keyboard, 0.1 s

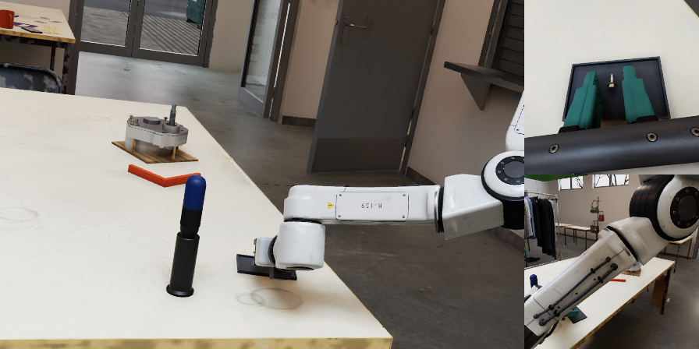R 103 526 1299, -15 47 87, 99 0 17, 27. Base. Camera 553, 5 27 96, 99 -17 0

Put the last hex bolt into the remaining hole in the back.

> f1 x3
